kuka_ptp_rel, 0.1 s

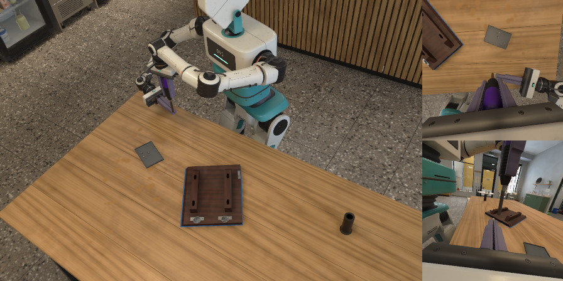R joints 24 58 -47 93 -34 67 -103, 376 -129 139, -9 99 -14, 100 9 0, 2. L joints 102 -5 -82 79 -79 99 -72, 389 -101 278, 0 0 -100, 38 -92 0, 31. Torso joints 357. Base. Camera 974 1223 1479, -34 -59 -74, -80 59 -10

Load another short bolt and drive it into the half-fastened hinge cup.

R: GRIP(1.2)
L: PTP_REL {A1 -0.01, A2 -0.76, A3 -0.07, A4 -0.46, A5 -0.06, A6 -0.14, A7 0.28}
L: GRIP(23.6)
